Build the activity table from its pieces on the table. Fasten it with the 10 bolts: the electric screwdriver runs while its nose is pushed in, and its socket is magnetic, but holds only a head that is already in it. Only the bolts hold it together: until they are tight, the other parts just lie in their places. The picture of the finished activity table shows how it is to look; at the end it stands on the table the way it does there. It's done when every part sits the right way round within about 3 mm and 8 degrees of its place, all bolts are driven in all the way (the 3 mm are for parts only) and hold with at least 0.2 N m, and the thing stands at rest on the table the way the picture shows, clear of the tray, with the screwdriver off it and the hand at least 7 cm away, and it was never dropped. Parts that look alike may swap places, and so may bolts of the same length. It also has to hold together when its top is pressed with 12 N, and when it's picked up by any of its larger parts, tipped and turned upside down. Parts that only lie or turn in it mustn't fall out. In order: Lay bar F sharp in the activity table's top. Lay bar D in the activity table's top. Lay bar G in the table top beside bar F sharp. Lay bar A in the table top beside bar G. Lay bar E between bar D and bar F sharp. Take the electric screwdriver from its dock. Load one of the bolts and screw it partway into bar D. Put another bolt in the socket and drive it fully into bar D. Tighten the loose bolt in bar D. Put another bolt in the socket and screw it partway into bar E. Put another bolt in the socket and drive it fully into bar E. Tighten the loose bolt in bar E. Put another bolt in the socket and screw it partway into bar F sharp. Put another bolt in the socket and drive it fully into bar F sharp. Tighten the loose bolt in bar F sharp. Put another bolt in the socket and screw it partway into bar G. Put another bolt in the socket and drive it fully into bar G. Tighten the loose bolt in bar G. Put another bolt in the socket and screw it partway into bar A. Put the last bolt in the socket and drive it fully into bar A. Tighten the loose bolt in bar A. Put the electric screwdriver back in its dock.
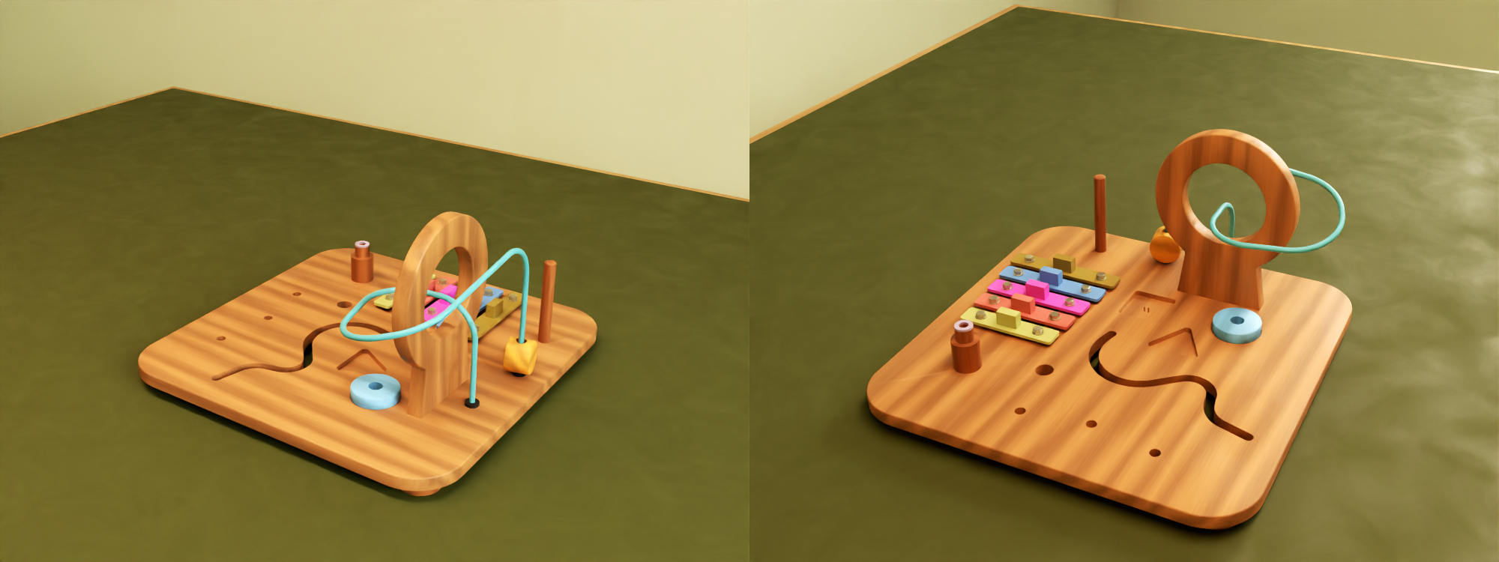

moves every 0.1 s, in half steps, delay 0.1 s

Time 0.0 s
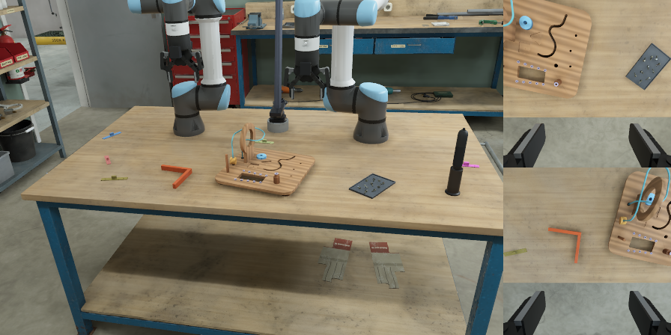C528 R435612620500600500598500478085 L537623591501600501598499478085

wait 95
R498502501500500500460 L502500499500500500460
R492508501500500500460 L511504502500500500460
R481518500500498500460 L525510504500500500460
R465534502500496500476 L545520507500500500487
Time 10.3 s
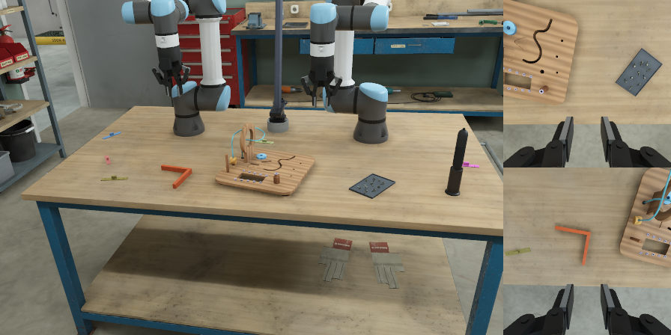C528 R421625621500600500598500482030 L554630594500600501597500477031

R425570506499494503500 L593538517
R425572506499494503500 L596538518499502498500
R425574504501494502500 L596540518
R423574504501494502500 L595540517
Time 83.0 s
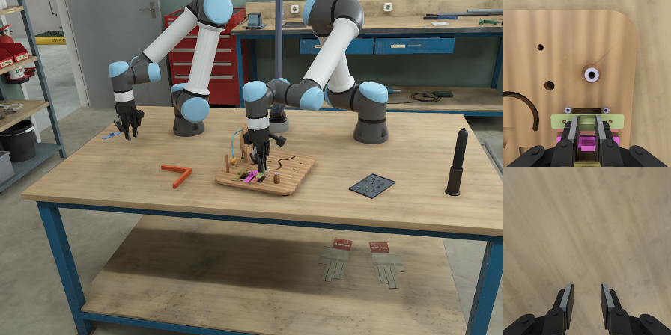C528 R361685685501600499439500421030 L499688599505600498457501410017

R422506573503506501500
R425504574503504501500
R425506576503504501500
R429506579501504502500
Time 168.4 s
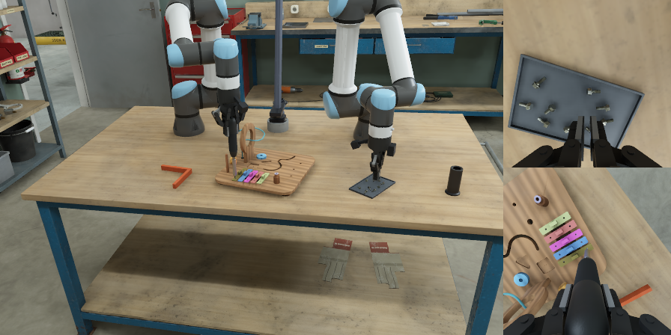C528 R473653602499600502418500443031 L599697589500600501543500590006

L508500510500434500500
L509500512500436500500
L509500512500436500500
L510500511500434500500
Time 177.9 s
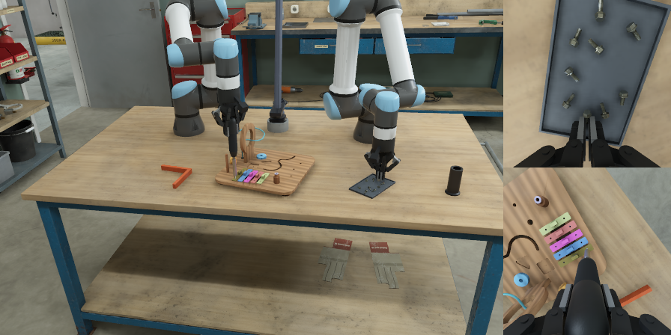C528 R474652602499600501418500443031 L605701596500600501418500557003

R499500504
hold
hold
hold
R500502500
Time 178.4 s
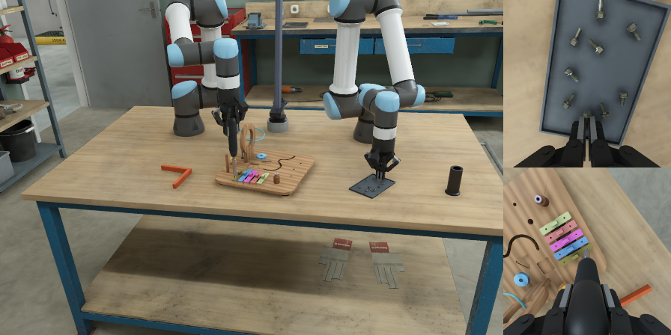C528 R474652602499600501418500443031 L605701596500600501418500557003

R501502497
hold
R501502497
hold
hold
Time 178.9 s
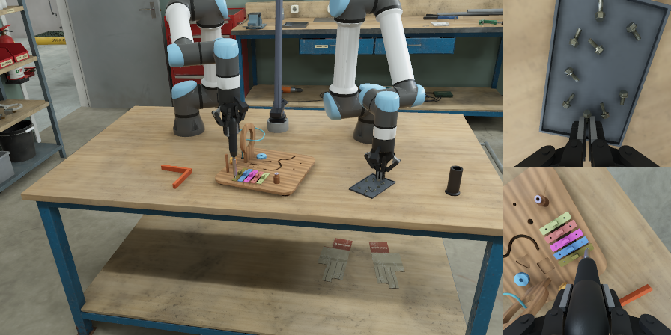C528 R474652602499600502418500443031 L605701596500600501418500557003

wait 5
R501500497
R503500497
hold
hold
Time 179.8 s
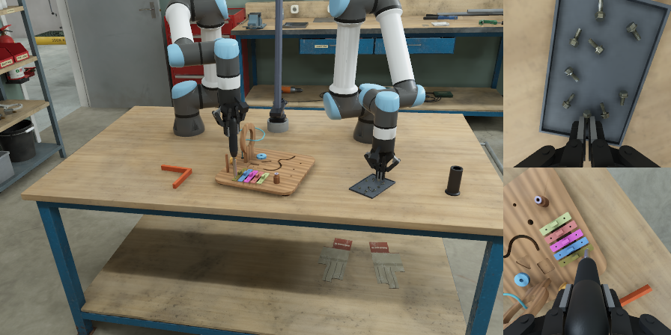C528 R474652602499600502418500443031 L605701596500600501418500557003

hold
R500502500
R498502501
hold
R498502501
hold
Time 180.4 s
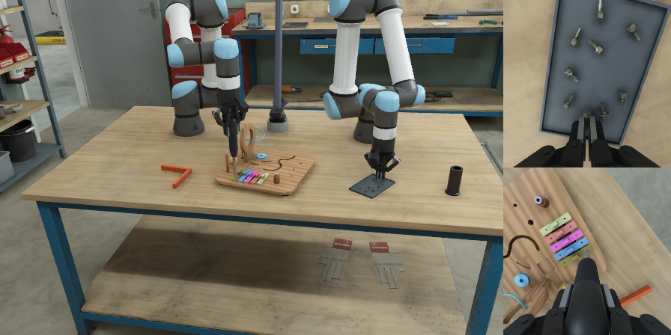C528 R474652602499600501418500443031 L605701596500600501418500557003

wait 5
R499502503
hold
R499500503
R499502503
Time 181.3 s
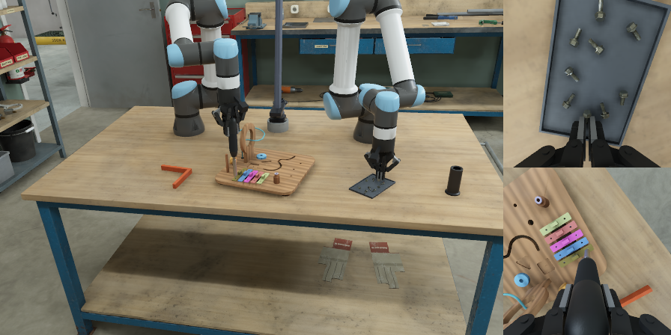C528 R474652602499600501418500443031 L605701596500600501418500557003

R499502504
hold
R500502500
hold
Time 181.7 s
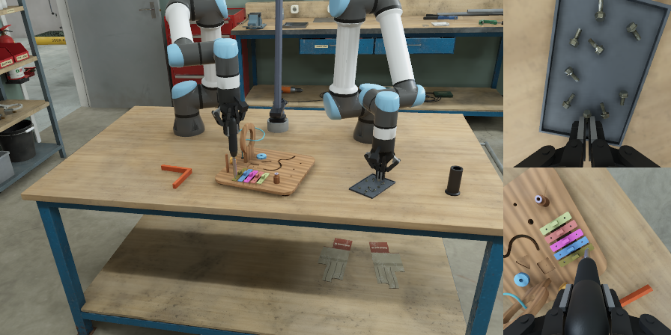C528 R474653602499600501418500443031 L605701596500600501418500557003

R499502496
hold
hold
hold
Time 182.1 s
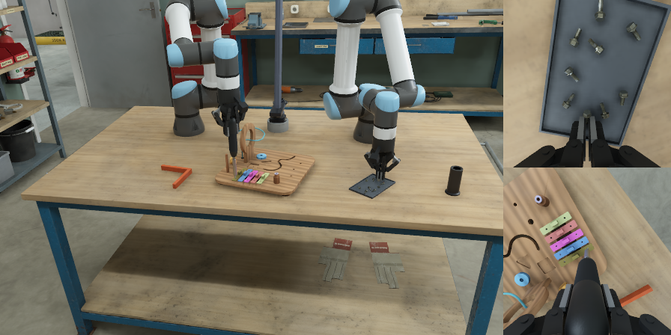C528 R474653602499600502418501443031 L605701596500600501418500557003

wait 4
R502500499
R503498501
R501496502
R500494500
R500492500
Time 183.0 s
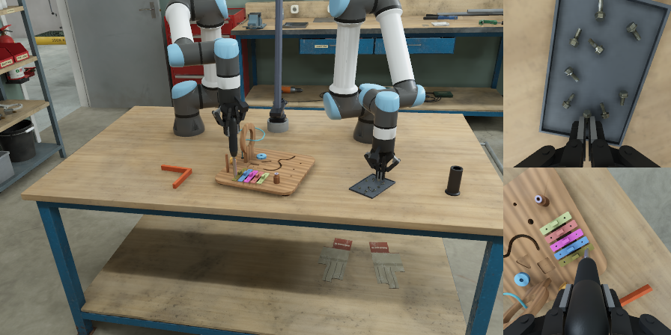C528 R474652602499600501418500443031 L605701596500600501418500557003

R500490500
R500490500
R500492500
R500494500
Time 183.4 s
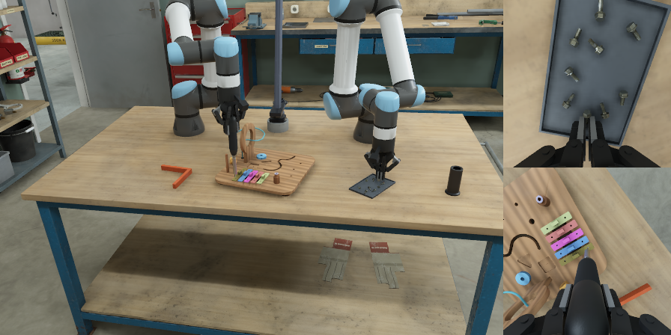C528 R474651602499600501418500443031 L605701596500600501418500557003

hold
hold
hold
hold
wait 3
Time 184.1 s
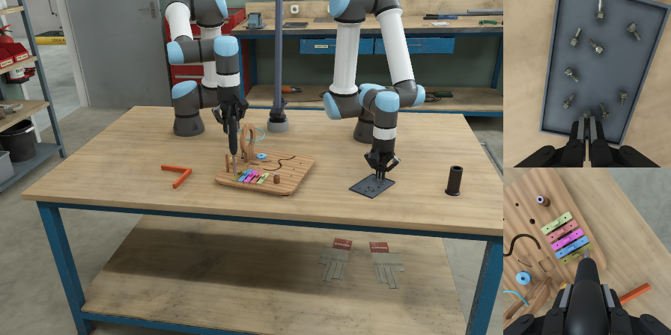C528 R474651602499600501418500443031 L605701596500600501418500557003

hold
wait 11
R501502497
R501504496
R499506496
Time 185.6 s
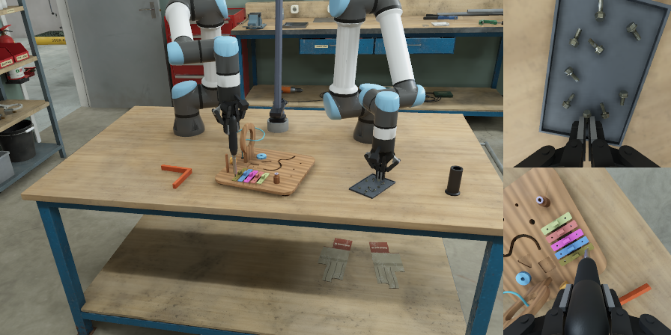C528 R474651602499600501418500443031 L605701596500600501418500557003

R499504498
R500506500
hold
R500502500
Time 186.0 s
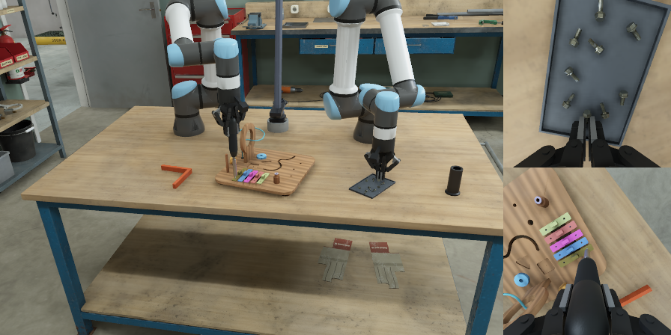C528 R474653602499600501418500443031 L605701596500600501418500557003

R500504500
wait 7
R500502500
R498502501
hold
hold
R498502501
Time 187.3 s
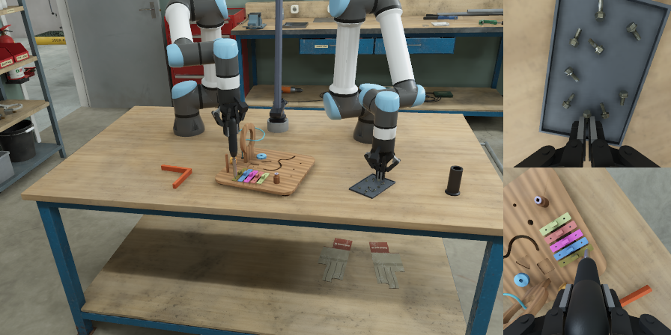C528 R474652602499600501418500443031 L605701596500600501418500557003

hold
hold
R500502500
hold
R502502499
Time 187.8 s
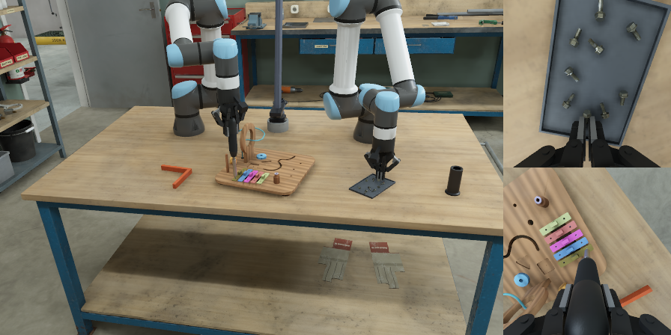C528 R474652602500600501418500443031 L605701596500600501418500557003

hold
hold
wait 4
R498502501
hold
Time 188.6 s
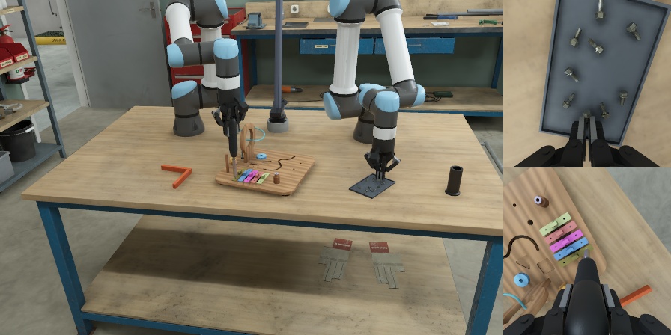C528 R474652602499600501418500443031 L605701596500600501418500557003

hold
R498502501
hold
hold
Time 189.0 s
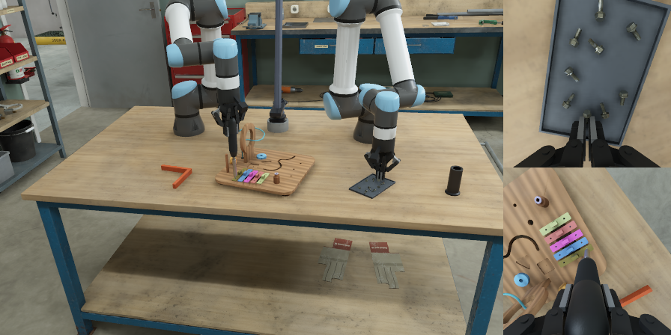C528 R473652602500600501418501443031 L605701596500600501418500557003

hold
R500502500
R502502499
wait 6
R501502502
hold
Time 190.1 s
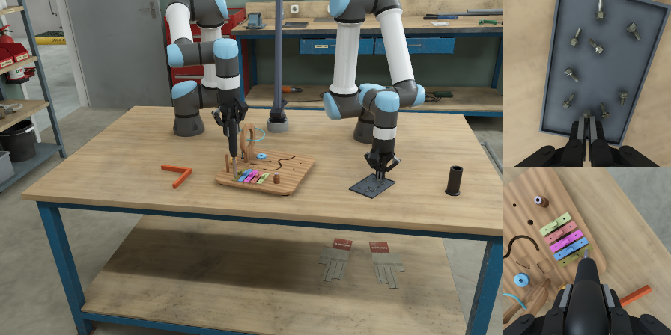C528 R474652602499600501418500443031 L605701596500600501418500557003

hold
R498502501
R497502503
hold
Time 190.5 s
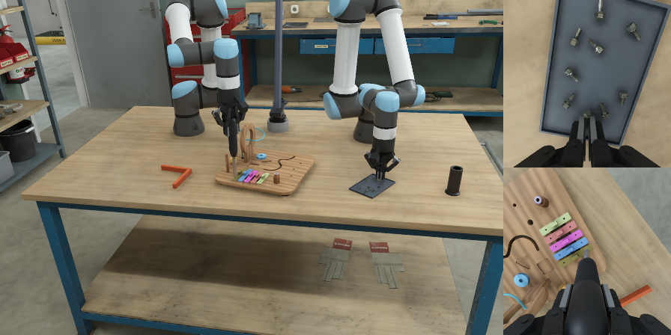C528 R474652602499600501418500443031 L605701596500600501418500557003

hold
hold
R502502499
hold
R501502497
